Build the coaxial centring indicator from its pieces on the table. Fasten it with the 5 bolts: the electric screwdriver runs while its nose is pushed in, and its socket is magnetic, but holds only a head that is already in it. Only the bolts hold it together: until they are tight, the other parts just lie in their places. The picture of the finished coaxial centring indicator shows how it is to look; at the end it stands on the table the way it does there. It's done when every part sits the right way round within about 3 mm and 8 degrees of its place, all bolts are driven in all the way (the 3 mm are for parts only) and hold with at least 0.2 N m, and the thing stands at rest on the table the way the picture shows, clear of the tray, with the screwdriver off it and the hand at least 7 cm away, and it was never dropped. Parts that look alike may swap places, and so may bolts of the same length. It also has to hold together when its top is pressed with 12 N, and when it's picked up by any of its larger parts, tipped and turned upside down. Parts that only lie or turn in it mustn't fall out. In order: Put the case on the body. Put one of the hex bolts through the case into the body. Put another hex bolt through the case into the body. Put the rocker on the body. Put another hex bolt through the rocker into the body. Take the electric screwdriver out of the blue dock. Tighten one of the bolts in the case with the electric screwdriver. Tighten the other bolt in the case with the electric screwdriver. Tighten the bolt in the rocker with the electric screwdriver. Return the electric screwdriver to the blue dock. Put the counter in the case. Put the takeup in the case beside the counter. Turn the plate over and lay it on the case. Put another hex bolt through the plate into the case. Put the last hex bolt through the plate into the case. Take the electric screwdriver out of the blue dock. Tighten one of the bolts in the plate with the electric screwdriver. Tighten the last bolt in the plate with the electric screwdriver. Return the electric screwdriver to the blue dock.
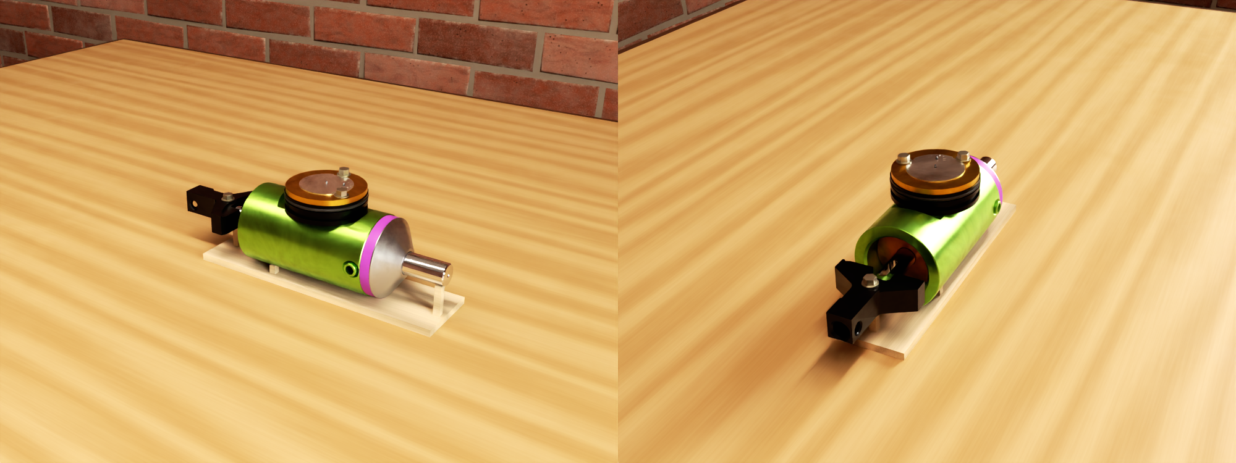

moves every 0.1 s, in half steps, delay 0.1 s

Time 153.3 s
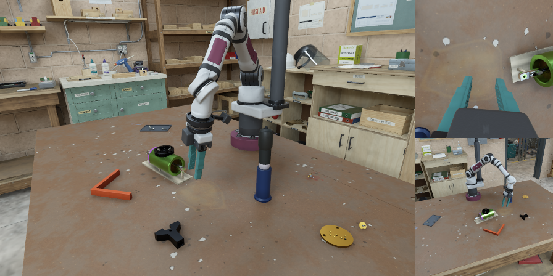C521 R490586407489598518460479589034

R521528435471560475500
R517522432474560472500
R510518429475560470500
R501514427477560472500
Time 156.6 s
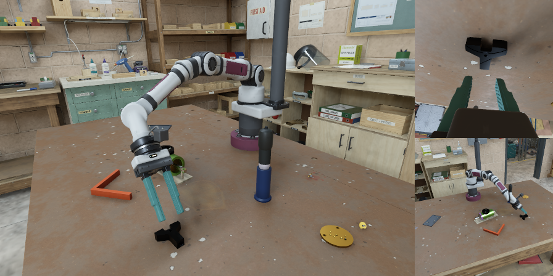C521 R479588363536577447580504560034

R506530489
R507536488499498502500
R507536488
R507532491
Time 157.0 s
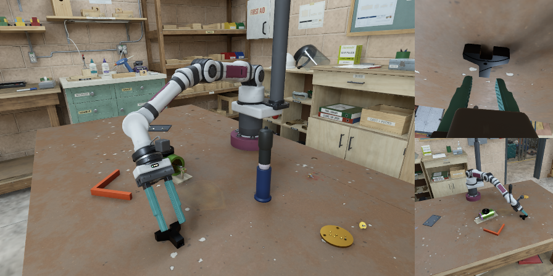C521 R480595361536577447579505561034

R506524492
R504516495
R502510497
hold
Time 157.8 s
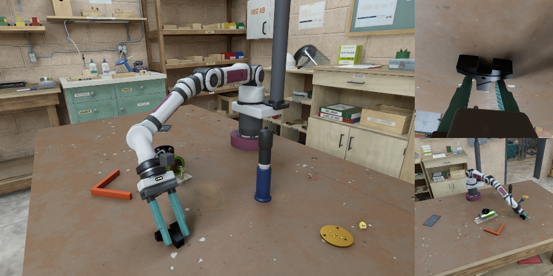C521 R482600360536576446579505561034

hold
hold
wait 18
R500496500
R500490500
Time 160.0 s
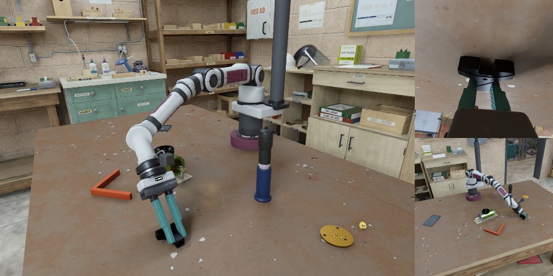C521 R482600360537576446579505561018

R500482503
R501476511
R501474521
R504478534503498500500
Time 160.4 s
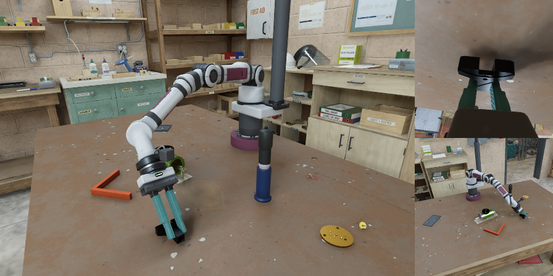C521 R482597361536576446579505561018

R505484545503496500500
R508490555501494498500
R511492564
R515492572502496497500
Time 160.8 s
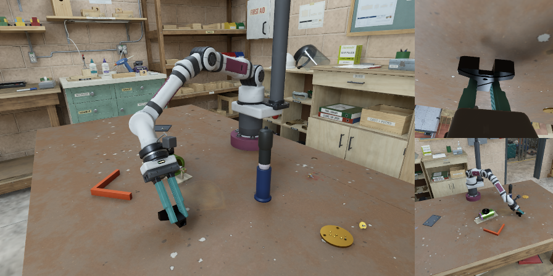C521 R483593370537576447578505562018

R516492581504494498500
R516492586504492498500
R521490593504492495500
R526488599504492495500
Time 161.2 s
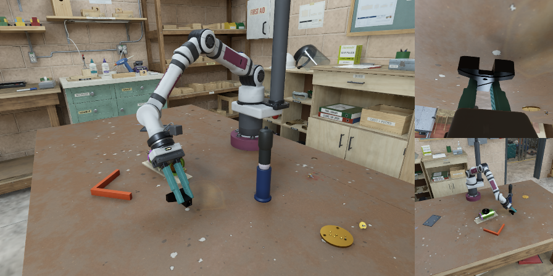C521 R486592387539576448577504564018

R528486598
R529488589502492497500
R527492569
R517494546502496497500
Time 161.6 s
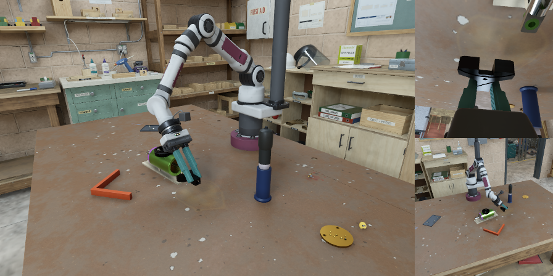C521 R492589409543576451574502567018

R507498526504496498500
R503500510
R502500501
hold
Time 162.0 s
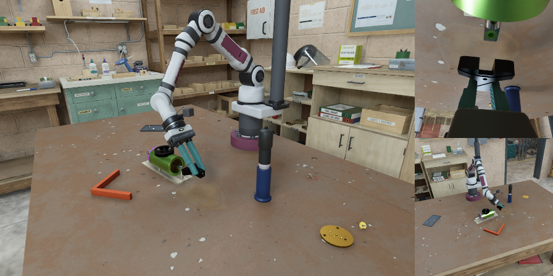C521 R493588414545576453573500569018

hold
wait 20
R498498503
R494500508
R488500516497500500500
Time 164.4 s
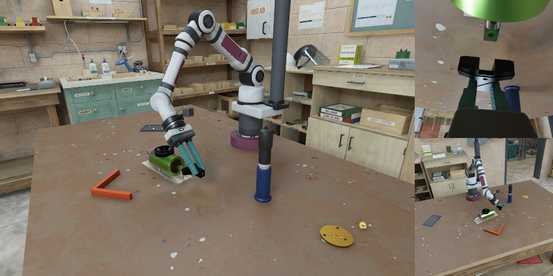C521 R493588414545576453573500569018

R480502522
R476502527497500500500
R475502529497500500500
R477504526
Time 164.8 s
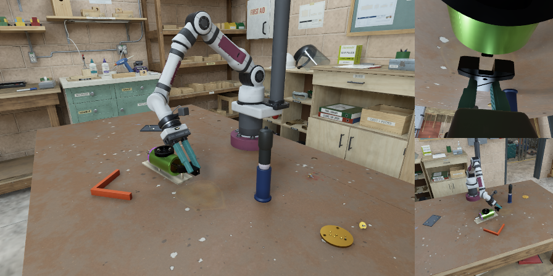C521 R489589419545575451573502569018

R484506518499500502500
R491508508
R496510505
R498510503
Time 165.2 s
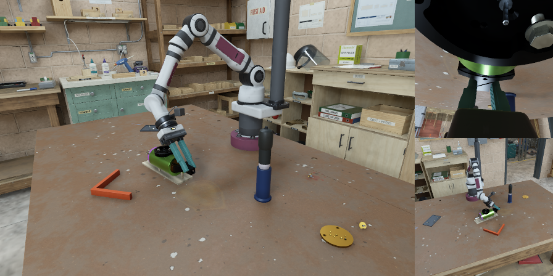C521 R485590422544574450573503569018

R498508503
hold
R497502500
R497502500
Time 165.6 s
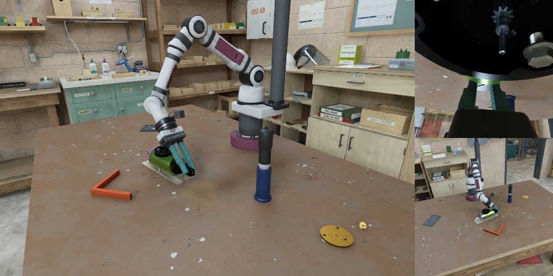C521 R485592423544575450573503569018

hold
R499500502
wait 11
R499502502
hold
R499504502
hold
hold
hold
hold
hold
hold
hold
hold
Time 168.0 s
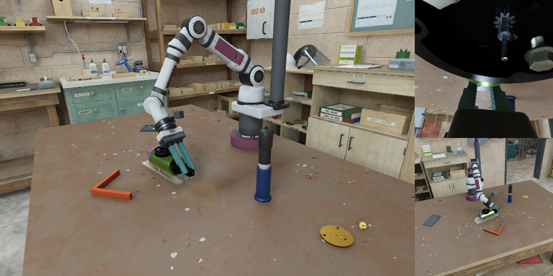C521 R485592423544575450573503569018

hold
hold
hold
R499504502500500500514
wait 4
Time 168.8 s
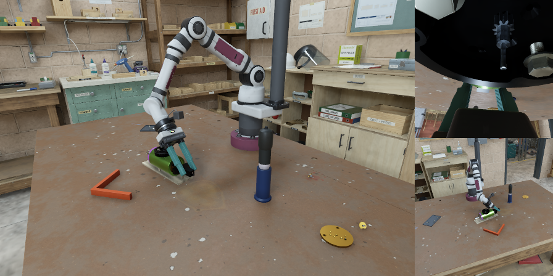C521 R485593423544575450573503569032

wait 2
R499494502
R498488503
R495480506
R494472508
R494474508
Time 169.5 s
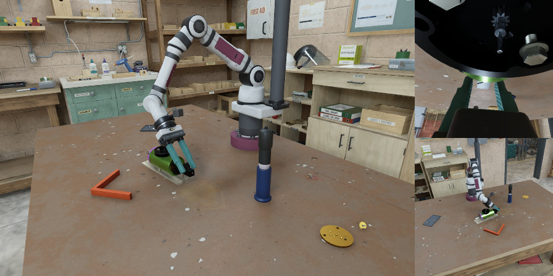C521 R484590424544575450573503568032

R495480506
R498488503
hold
R500500500
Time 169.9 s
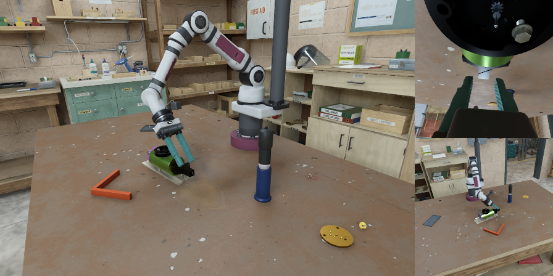C521 R483586425544575450573503568032

hold
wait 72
R500500500500500500489
R499498504498494503500
R500494510497486508500
